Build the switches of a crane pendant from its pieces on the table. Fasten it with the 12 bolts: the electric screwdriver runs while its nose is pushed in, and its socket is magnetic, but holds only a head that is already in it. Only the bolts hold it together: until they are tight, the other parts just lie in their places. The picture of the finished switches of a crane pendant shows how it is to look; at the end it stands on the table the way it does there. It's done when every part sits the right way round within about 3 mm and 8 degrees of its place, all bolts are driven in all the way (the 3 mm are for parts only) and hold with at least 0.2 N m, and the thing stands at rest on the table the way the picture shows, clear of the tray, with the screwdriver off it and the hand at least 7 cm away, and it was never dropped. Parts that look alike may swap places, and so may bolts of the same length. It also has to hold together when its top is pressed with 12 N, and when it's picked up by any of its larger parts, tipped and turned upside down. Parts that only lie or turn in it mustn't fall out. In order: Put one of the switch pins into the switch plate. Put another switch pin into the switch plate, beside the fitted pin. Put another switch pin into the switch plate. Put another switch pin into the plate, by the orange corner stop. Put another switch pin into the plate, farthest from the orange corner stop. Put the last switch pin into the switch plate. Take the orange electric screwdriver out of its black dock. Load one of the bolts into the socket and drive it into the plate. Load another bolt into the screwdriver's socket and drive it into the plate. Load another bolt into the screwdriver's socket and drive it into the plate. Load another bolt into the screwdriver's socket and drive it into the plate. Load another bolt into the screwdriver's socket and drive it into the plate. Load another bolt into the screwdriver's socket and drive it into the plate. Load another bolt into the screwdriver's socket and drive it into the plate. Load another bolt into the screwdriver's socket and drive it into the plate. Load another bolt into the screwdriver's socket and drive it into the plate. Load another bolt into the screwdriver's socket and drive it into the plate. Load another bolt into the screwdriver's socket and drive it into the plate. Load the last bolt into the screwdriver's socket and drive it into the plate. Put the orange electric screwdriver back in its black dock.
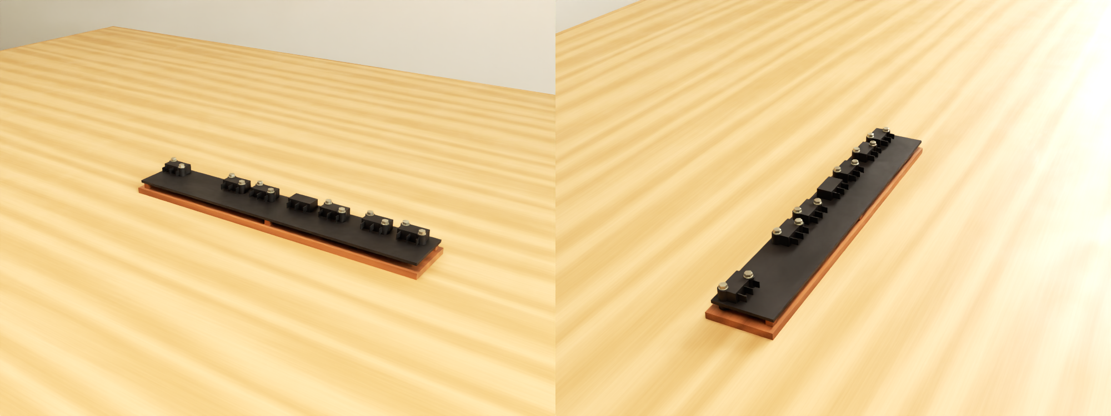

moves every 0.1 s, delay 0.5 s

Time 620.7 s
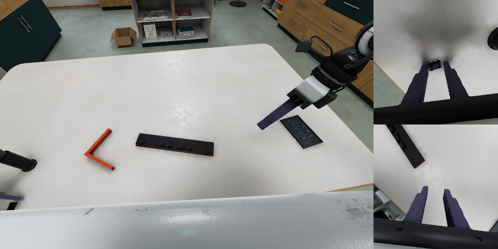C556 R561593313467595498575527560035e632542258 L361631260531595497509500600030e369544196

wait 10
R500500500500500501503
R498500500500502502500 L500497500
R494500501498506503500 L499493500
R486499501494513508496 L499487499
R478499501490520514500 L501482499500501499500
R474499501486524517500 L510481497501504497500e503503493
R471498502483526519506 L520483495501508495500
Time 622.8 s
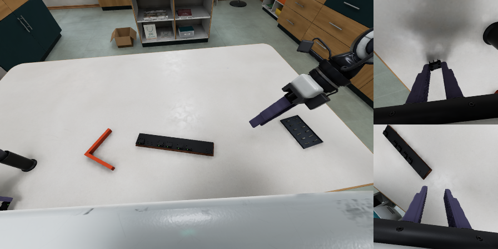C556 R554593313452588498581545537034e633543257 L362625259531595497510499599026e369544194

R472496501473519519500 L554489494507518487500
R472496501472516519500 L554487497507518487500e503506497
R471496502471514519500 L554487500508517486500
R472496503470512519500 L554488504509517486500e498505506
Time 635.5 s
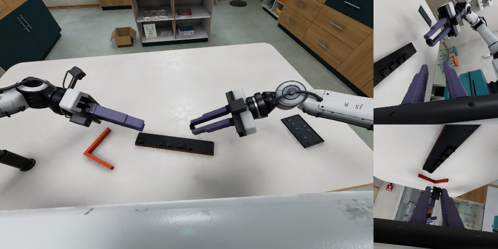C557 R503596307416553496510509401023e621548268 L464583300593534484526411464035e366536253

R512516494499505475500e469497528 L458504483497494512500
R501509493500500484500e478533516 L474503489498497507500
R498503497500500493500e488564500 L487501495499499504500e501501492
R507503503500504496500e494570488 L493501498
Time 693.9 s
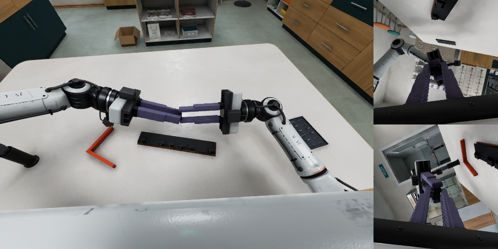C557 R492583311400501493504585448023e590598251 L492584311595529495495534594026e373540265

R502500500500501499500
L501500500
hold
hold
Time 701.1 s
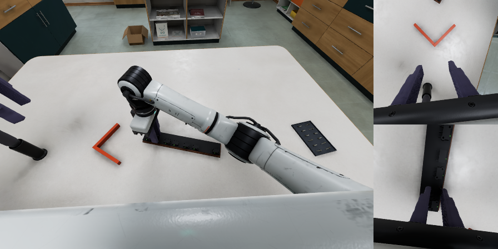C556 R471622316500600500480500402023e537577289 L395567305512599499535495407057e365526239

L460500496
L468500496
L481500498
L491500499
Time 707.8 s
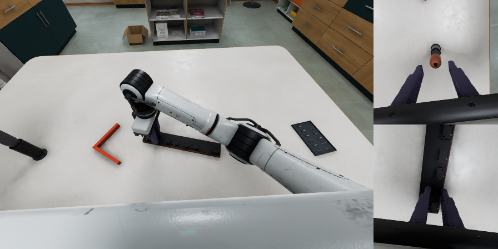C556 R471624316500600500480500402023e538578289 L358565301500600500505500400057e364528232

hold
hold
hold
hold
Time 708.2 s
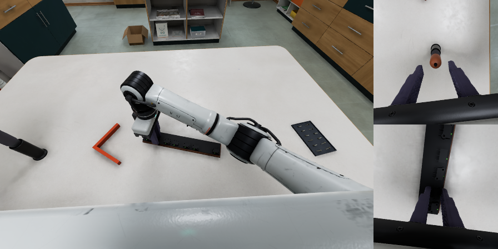C556 R471625316500600500480500402023e538577289 L358565301500600500505500400057e364528232

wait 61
R500502500500500500514
R500502500500500500509
hold
hold
hold
hold
R500499500
R500497500 L500502500
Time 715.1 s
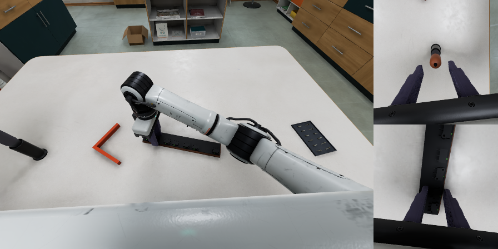C556 R470626316500600500480500402037e538577289 L358565301500600500505500400057e364528232

R500494500 L500505500
R501489500 L500513500
R502484500500499500500 L500520501
R510485501500493500500 L500525501
R520490502500486500478e522494512 L500529501
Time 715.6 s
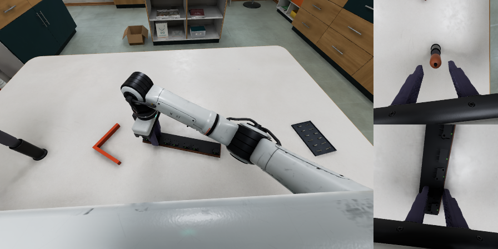C556 R471626316500600500480500402032e538578289 L358565301500600500505500400057e364528232

R534495503500477500500 L500530501
R544497504499470499500e549490516 L499530501
R549498504499466499500e558479518 L500530500
R551499505499465500500e561471516 L501530500
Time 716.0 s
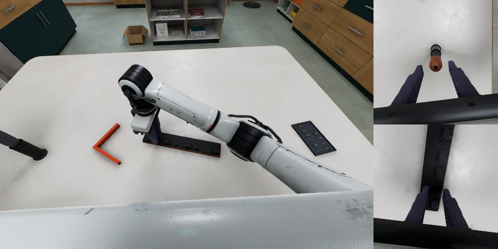C556 R471621316500600500480500402032e538576290 L358570302500600500505500400057e363529231

R553499504499465500500e561468510 L500528499
R553499504499465500500 L499525499
R552499504499465499500 L500517500
R551499505499465499500 L500508500500501500460
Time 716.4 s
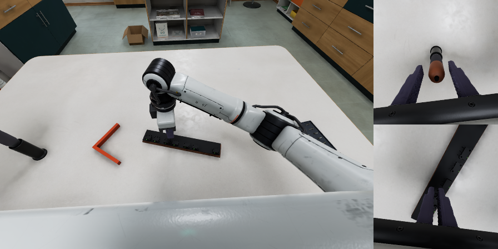C556 R488618317500600501520501402009e553573296 L358585302500600500505500400057e363531228

R551499506499465500500 L500503500500501500460
R552500506500465500500 L500500500500500500460
R552500506500465500500
R552500504499465499500 L500499500500500500460
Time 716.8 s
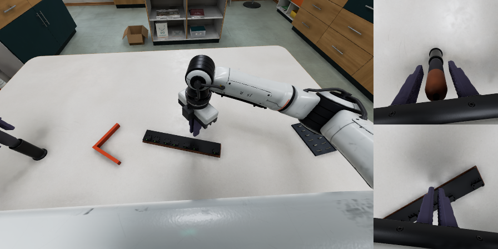C556 R511617319500600500567501426009e580562299 L358597302500600500505500400057e363532227

R552500504500465499500 L500500501500500500490
R551500504500465500500 L500500501500500500490
R551499505500465500500 L500500500500500500490
R551499506500465499500
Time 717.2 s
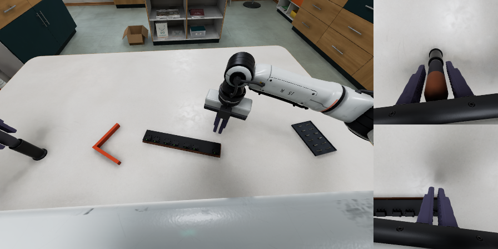C556 R534617322500600500596500470009e600557293 L358598302500600500505500400036e363532227

R551498505500465499500
R552498504500465500500
R552499504500464500500
R551499504500464499500
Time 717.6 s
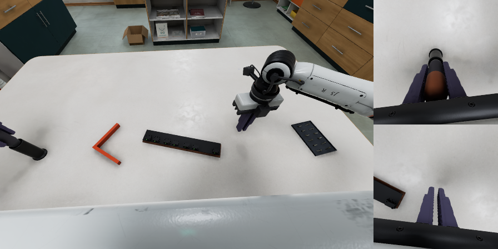C556 R557617324500600500597500523009e616551282 L358598302500600499505499400032e363532227

R551499503500465499500
R551499502500465500500
R552499502500465500500
R552499503500465499500
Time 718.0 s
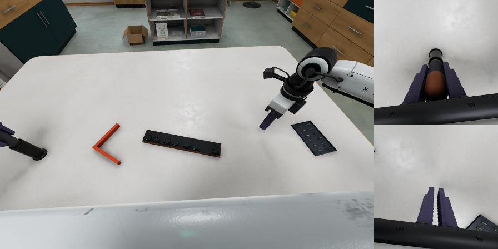C556 R577616326500600500577500564009e627546270 L358598302500600499505499400032e363532227

R549500503500465499500
R546501503500468499500
R534506502500476499500
R521512502500485500500e500498500
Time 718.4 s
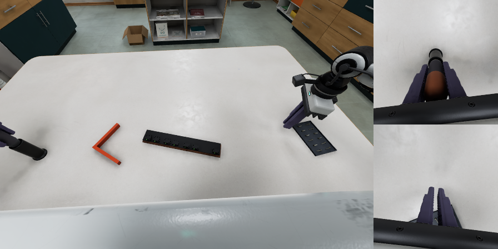C556 R602615328499600500526500596009e632542260 L358598302500600499505499400032e363532227

R510517502500493500500
R504518501
R500514500500499499500
R499507501
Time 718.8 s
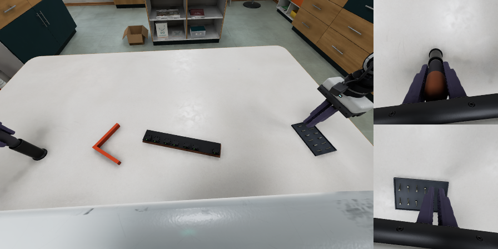C556 R623616329500600500478500598009e634540255 L358598302500600499505499400032e363532227

R499503500
hold
hold
hold
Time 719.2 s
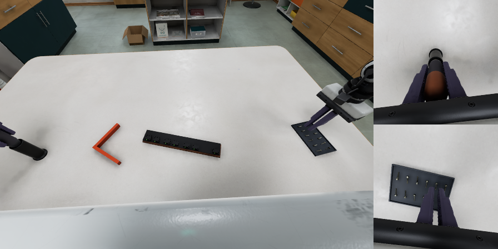C556 R627623329499600500469500595009e634541256 L358598302500600499505499400032e363532227

hold
hold
hold
hold
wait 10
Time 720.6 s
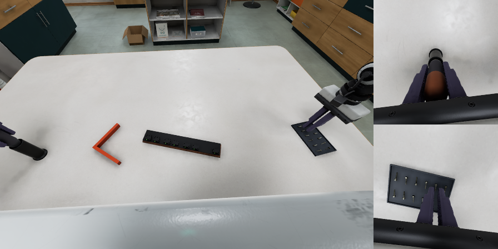C556 R626624330500600500468500595009e634541256 L358598302500600499505499400032e363532227

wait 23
R500501500
R500502500
R500503500500501500500
R501505500
R501507500500501500500
R500506500
R500505500
R500505500
R500505500
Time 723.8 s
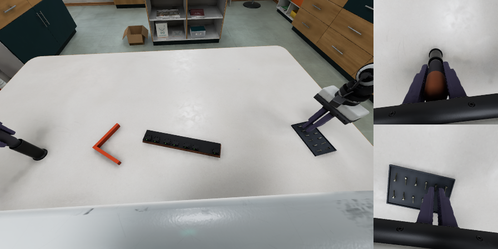C556 R626625330500600500469500595009e634542256 L358598302500600499505499400032e363532227

R500503500
R500502500
R500502500500500500491
hold
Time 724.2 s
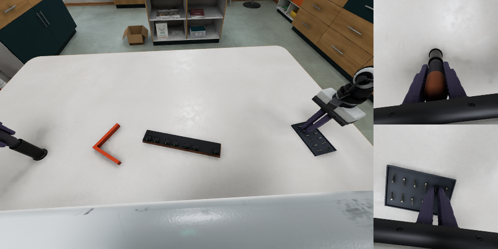C556 R627628330500600500469500595009e633542257 L358598302500600499505499400032e363532227

hold
hold
hold
hold
hold
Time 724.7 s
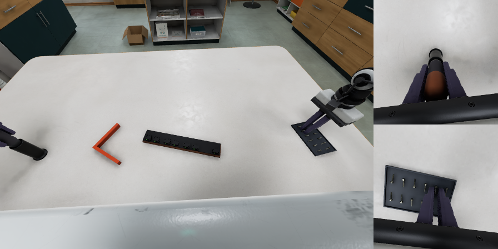C556 R627629330500600500469500595009e633543257 L358598302500600500505500400032e363532227

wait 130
R500501500 L500499501
R500498500 L500497501
R500494499 L500491500
R499488499 L500479500
R495485498501501502500 L501468500
R485488495501503507500 L501463500
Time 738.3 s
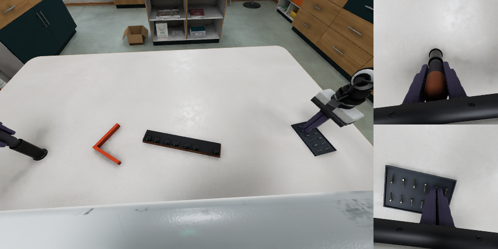C556 R627629330500600500469500595002e633543257 L358598302500600500505500400032e363532227

R472492491502505513500 L500461500
R459496488503506519500 L500461500
R450497486503507523500 L500464499
R447496485502508524500 L501471499
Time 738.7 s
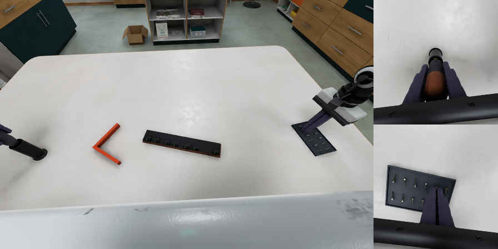C556 R627626329500600500469500595002e634542256 L358594302500600499505500400032e363532227

R446495484502508525500 L503479500500499501500
R446495483501508526500 L509488500500498500500
R447495483500508526500 L519495500500496500500
R446493484500507526500 L533498500500492500500
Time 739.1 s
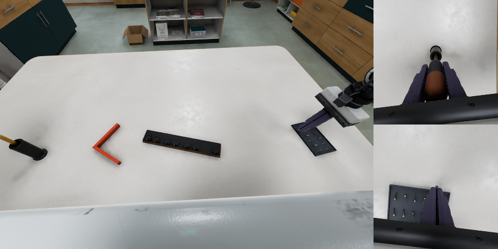C556 R615622326482598504477492597002e636539250 L358577302500600500505500400032e363530229

R445492485500506526500 L545499500500489500500
R446492484499505526500 L551499501500489500500e501495506
R448492484498505526500 L552499502500488499500
R448493484498505525500 L553499501500488499500
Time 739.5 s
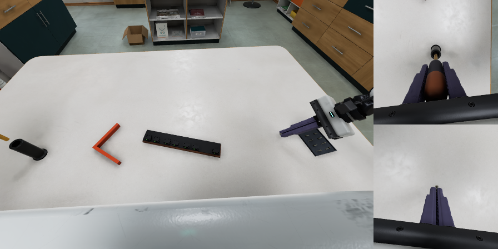C556 R594620320453588510491484598002e638536242 L359568301499600500506500400032e364529232

R449493484498504525500 L553499500500488499500e504493517
R451492485498503525500 L552498500500488499500
R456492487497502523500 L551497500500488499500
R464493490498502517500e494522513 L552499499500488499500
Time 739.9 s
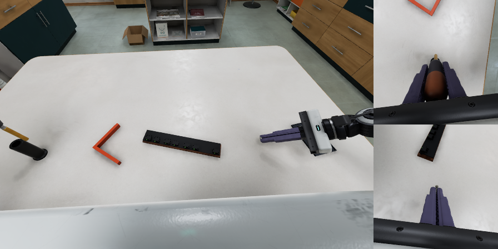C556 R568617312422560516509485598002e638536240 L378568302499600500521500402032e364528233

R473494494499501511500 L553500499500487499500e511488528
R480494499 L553498499500487499500
R486496500 L553497498500488499500
R492498501500500500500 L553499499500488499500
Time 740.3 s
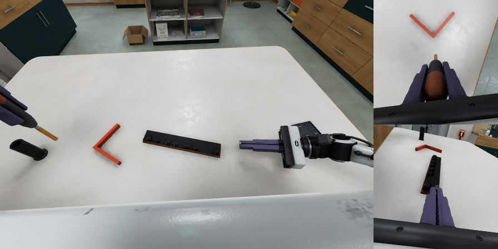C556 R545614305406528520519494598002e637544244 L401568302499600500538501408032e365525241

R496499501 L553500501500488499500e525484536
L553499502500488500500
R500500500 L553498501500488499500
L553498501500488499500
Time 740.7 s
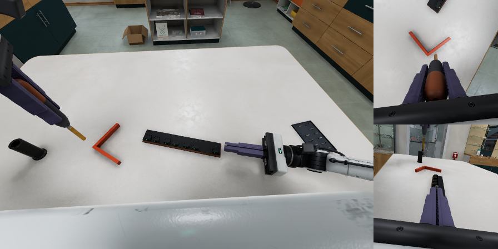C556 R533611302403511521521500598002e634551248 L421567301499600500554500416032e370520253

L552499502500488499500
L552499501500488499500e541485527
L552499500501487499500
L553499501501487500500
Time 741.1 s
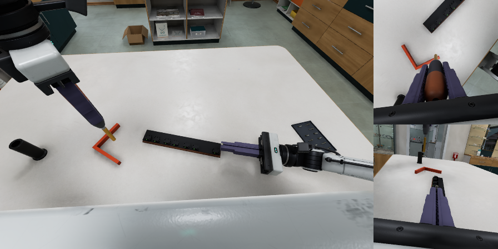C556 R530610302403511521521500598002e634552249 L447567301499600500570500428032e381513270

L553500501500488500500
L553500502500488499500
L553500502501488499500
L552499501501488499500
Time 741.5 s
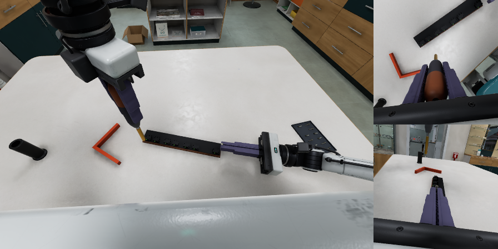C556 R530610302403511521521500598002e634552249 L467567302500600499580500440032e398507284

L551499500501488499500
L551499501501488499500
L549499501501488499500
L541500501500490499500
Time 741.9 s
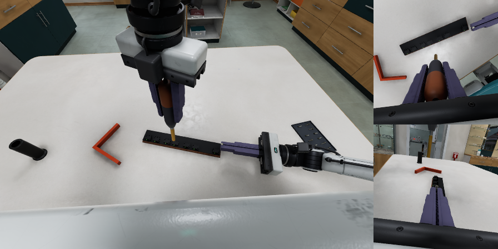C556 R530610302403511521521500598002e634552249 L493568302499600499591500459032e420503292

L530502501500493499500
L516507501
L505510501
L500508501
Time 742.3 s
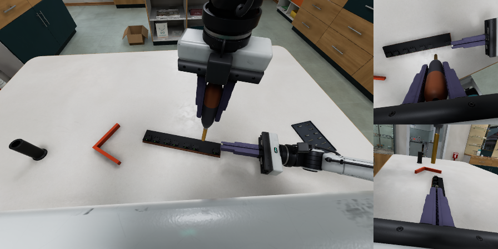C556 R530610302403511521521500598002e634552249 L516568302500600499597500477032e442501295

L500504500
L500501500
L500500500
hold
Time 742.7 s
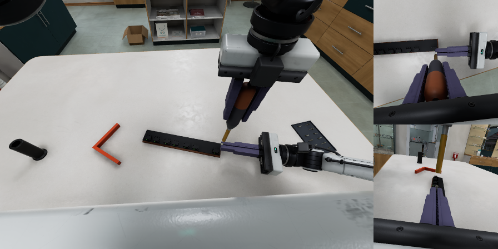C556 R530610302403511521521500598002e634552249 L530570302500600499599500487032e456502294

hold
hold
hold
hold
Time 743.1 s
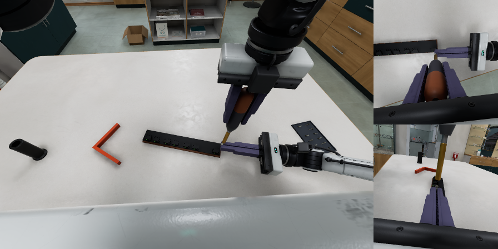C556 R530610302403511521521500598002e634552249 L530572302501600499599499487032e456503294

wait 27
L500501500
L499503500
L499505500
L499506501
R500499500 L499504500
L499502500
L500502500
L500502500
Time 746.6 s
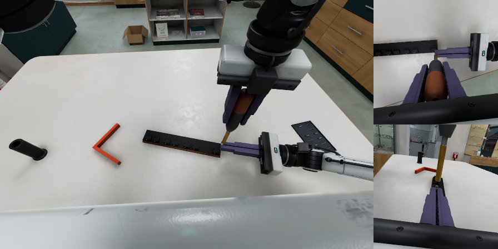C556 R530610302403511521521500598002e634552249 L530573302501600500599499487032e455504294

L500501500500502500500
R500499500500500501500 L499501500500508500500
L500500500500519501500
L500500500500531501500
